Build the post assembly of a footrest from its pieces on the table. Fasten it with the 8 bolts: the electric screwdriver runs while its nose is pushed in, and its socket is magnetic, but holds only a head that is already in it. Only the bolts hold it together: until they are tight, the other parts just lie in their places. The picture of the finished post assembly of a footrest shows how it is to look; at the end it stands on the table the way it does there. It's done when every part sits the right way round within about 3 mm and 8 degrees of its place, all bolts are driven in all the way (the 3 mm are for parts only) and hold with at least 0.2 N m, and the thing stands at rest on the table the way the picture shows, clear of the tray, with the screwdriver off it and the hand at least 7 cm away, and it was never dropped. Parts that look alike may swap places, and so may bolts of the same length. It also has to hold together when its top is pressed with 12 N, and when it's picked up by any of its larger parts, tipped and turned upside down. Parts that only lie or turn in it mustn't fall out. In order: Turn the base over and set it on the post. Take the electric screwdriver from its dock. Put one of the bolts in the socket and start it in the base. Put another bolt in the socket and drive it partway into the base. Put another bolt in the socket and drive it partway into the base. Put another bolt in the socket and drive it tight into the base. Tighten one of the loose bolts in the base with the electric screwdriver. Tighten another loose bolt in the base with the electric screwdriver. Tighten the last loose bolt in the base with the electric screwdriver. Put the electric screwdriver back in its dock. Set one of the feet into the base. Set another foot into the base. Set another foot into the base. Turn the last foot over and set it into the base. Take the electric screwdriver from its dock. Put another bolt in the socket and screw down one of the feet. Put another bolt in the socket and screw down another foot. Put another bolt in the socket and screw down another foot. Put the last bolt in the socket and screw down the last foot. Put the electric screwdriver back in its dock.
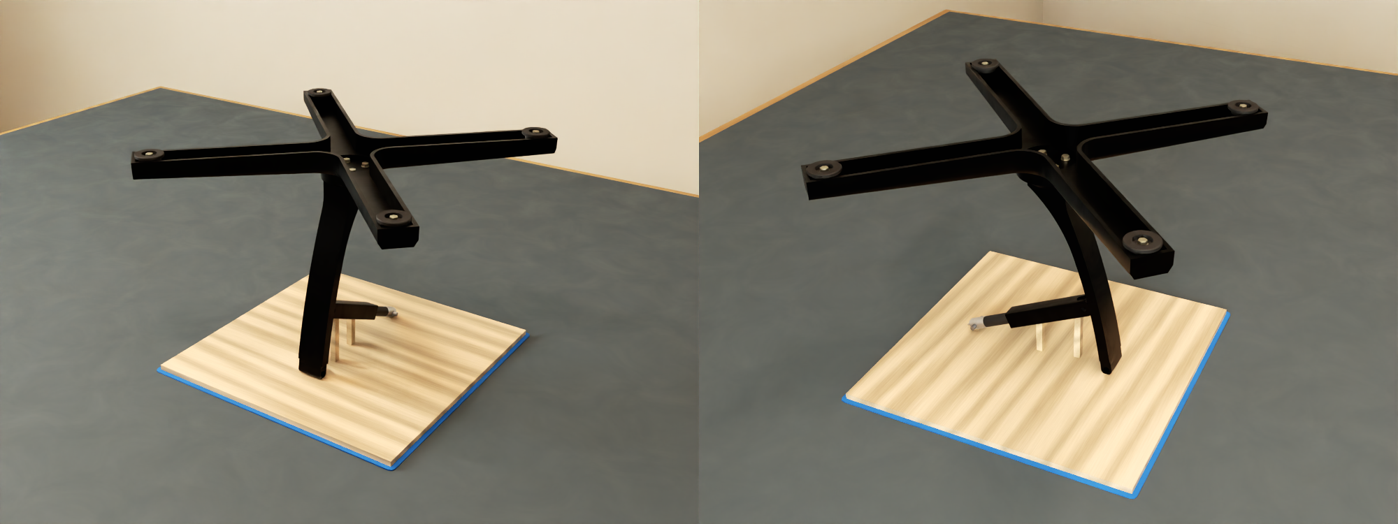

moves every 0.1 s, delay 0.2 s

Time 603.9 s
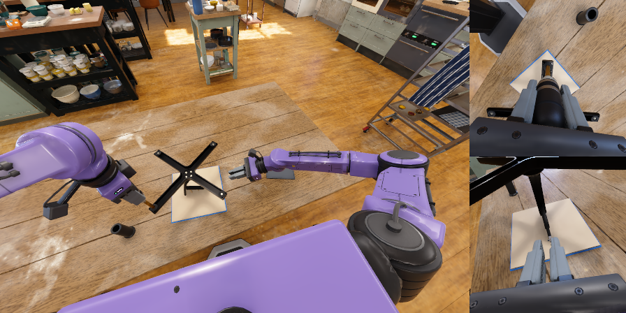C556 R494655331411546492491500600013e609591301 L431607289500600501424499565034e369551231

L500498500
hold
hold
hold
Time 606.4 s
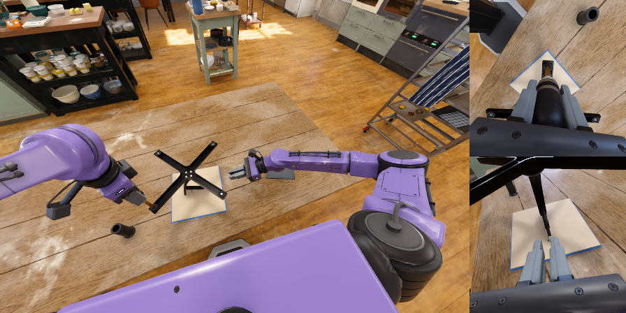C556 R494655331411546492491500600013e609591301 L431608289500600501424499565034e369551231

L501502500
hold
hold
L500502500
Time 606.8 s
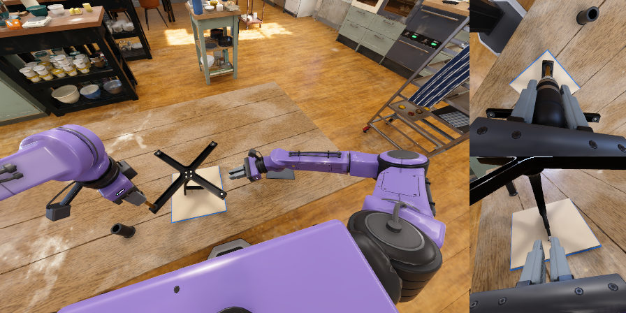C556 R494655331411546492491500600013e609591301 L431608289499600501424499565034e370551231

hold
hold
hold
hold
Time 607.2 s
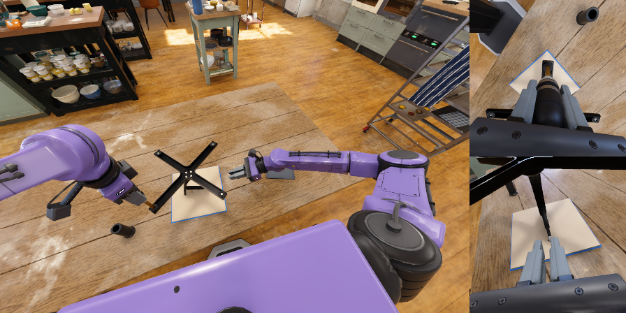C556 R494655331411546492491500600013e609591301 L431608289499600501424499565034e370550231

hold
hold
hold
hold
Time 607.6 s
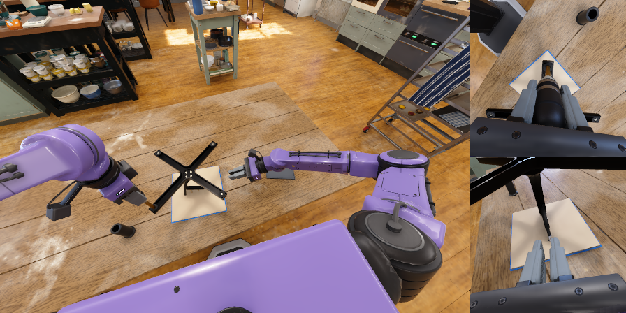C556 R494655331411546492491500600013e609591301 L431608289499600501424499565034e369551231

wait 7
R507497501 L500503500
R517493503501499499500 L500504501
R527489506504498495500 L500505501
R533488510509496489500 L500505501
R534489513512494485500 L500505500
R533490515514492483500
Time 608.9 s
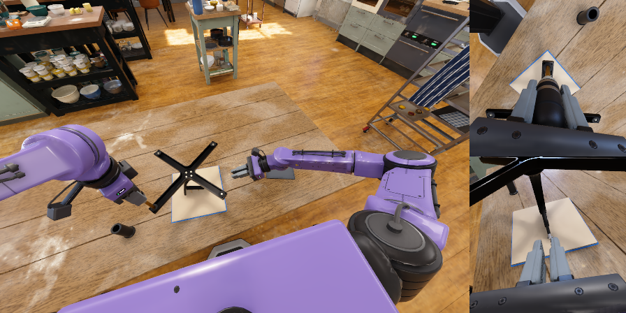C556 R500652332413548493490497599013e613586299 L431608289499600501424499565034e370551232

R532490516514491481500
R533489516513490481500
R534488517513489481500
R536487517512488481500
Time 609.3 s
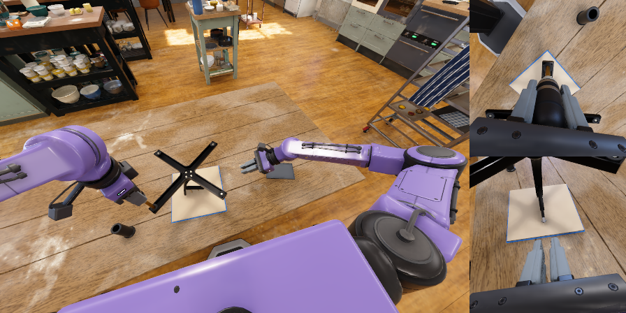C556 R510649336424564494480485597013e616579296 L431608289499600501424499565034e369551232

R537484517512488480500
R539483518511488480500e505492493
R540481518511487480500
R541480518510487480500
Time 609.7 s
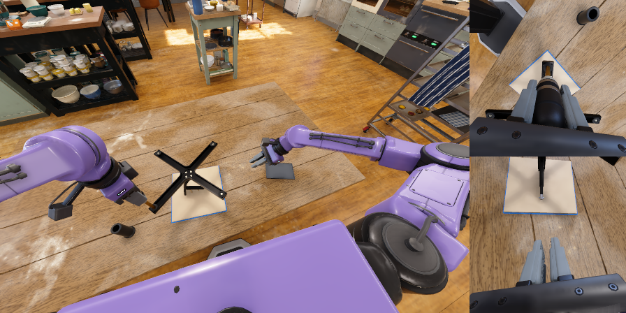C556 R523643342441581495462478590013e618575294 L431608289499600501424499565034e369551232

R542477519509486480500
R543476519508486480500
R544474518508485480500
R545472518507485480500
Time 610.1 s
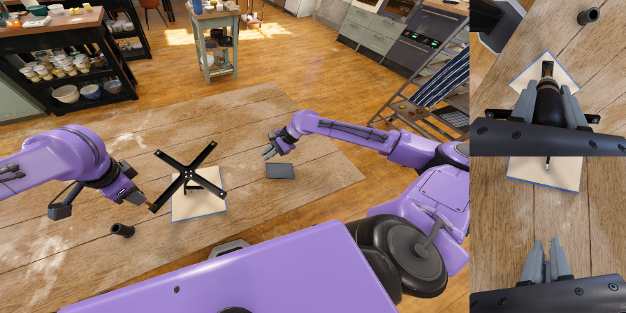C556 R536636347460592497445478581013e619572292 L431608289499600501424499564034e369551232

R546470517506485480500
R546469518505485480500
R543470517504485481500
R538472516503487483500
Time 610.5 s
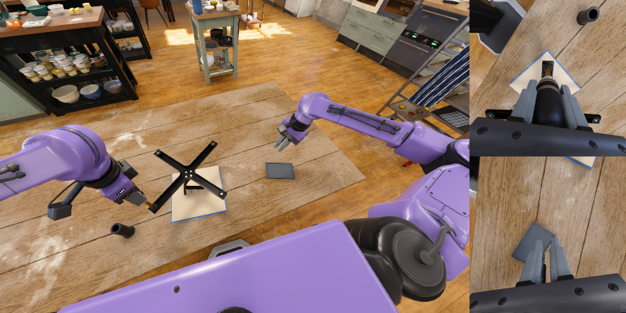C556 R549628352478598500431485570013e619569292 L431608289499600501424499565034e369551232

R531476513502489486500
R522482510501492489500
R514488506
hold
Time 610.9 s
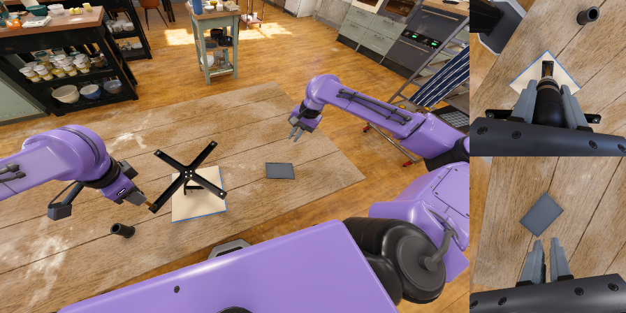C556 R561619357497600501419496559013e619567293 L431608289499600501424499565034e369551232

R503498502500499498500
hold
hold
hold
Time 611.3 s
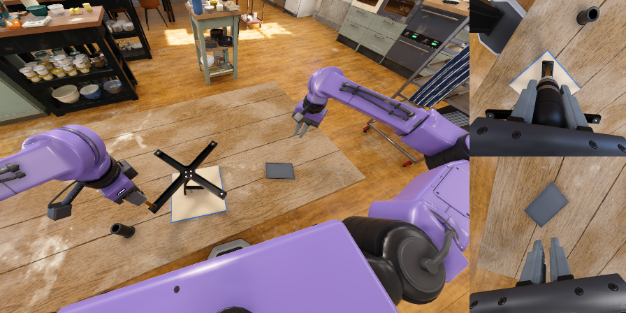C556 R563617357500600501418499557013e618567293 L431608289499600501424499565034e369551232

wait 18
R500500500
hold
hold
hold
hold
hold
hold
hold
hold
hold
hold
hold
hold
hold
hold
hold
hold
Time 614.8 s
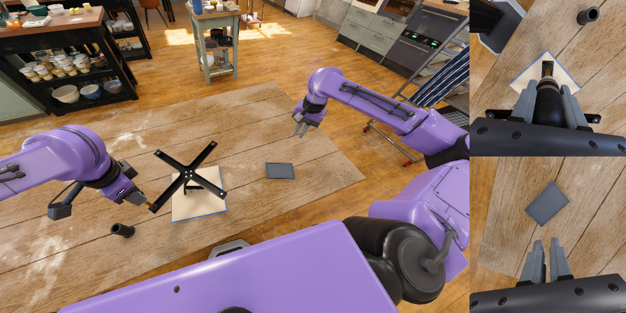C556 R563617357500600501418499557013e618567293 L431608289499600501424499565034e369551232

hold
hold
hold
hold
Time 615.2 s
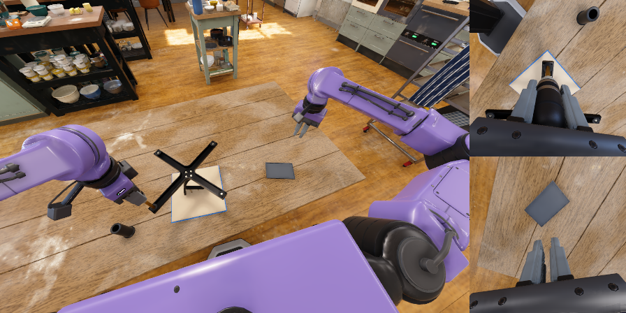C556 R563617357500600501418499557013e618567293 L431608289499600501424499565034e369551232

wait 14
L500501500
L500498500
L496490499500499499500
L490480498500496499500
L476476494500492500500
L459480488500486500500
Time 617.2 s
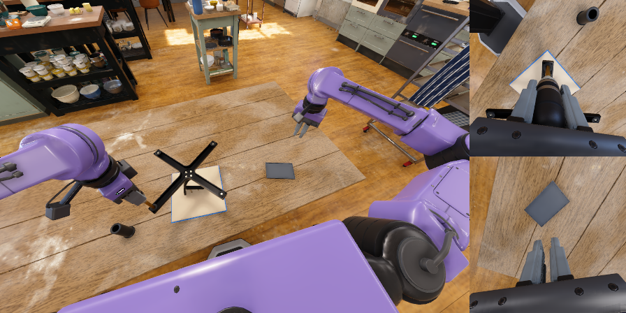C556 R563618357500600501418499557013e618567293 L430606289500600501423500564034e369551229

L446490484499482500500
L438497483499480500500
L436500483499479501500
L435501483499478501500
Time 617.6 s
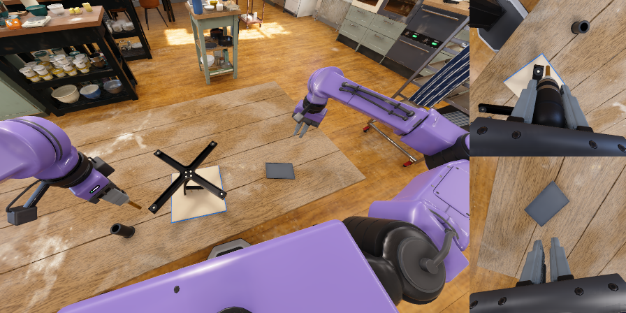C556 R563617357500600501418499557013e618567293 L418601286501600501415500552034e367559217

L437504483499478501500
L440510483500479501500e508541467
Re500503501 L449524485500483501500
L464541490500488501500e511533475
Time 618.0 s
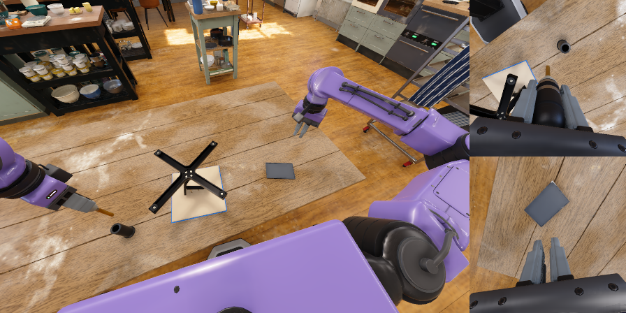C556 R563617357500600501418499557013e618566293 L397602281500600501405500531034e368575205

L480552494
L492551497
L499543498
L501531499
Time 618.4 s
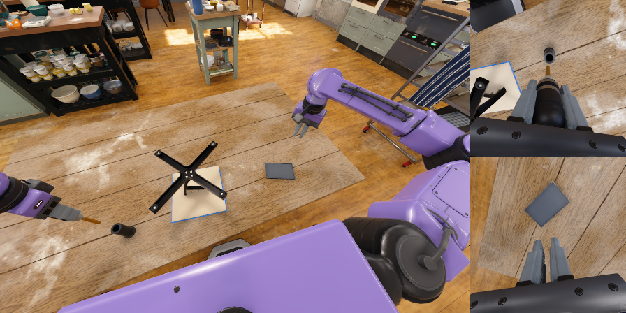C556 R563618357500600501418499557013e619568293 L386615278500600500402500518034e371585198

L501519500
L501510500
L500504500500500500500
hold
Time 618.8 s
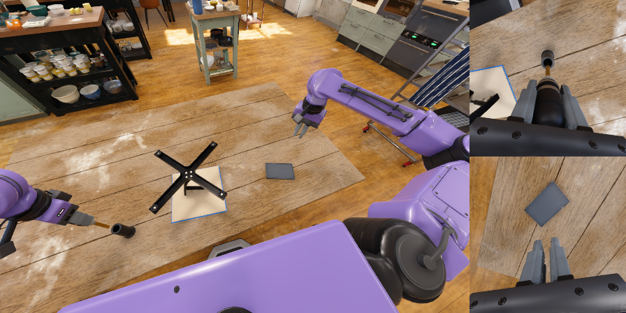C556 R563618357500600501418499557013e619568293 L386625277500600501402500518034e372589196

hold
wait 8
L501501500
L500507501
L500515501
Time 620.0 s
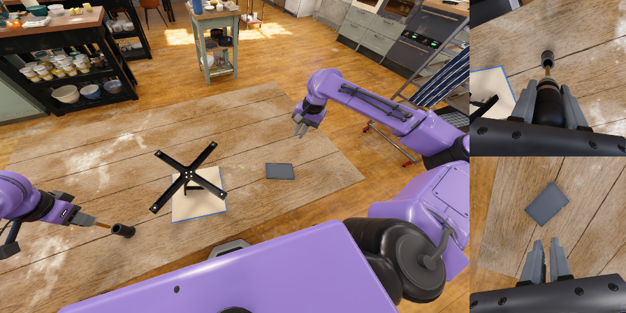C556 R563618357500600501418499557013e619568293 L386626277500600500402500518034e373589196

L499524502
L500531502
L500536501e506515496
L500539499
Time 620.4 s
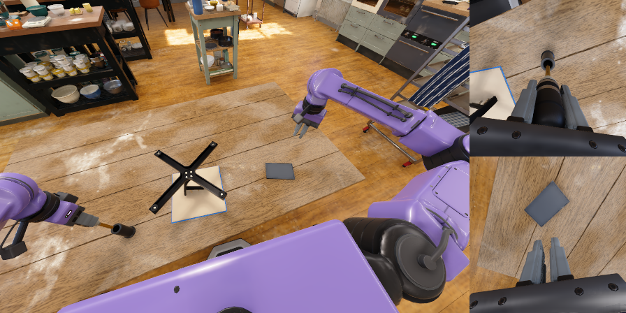C556 R563618357500600501418499557013e618568293 L386633278500600500402500518034e373590196

L501540499
L501539498
L501535499e506514496
L501529499
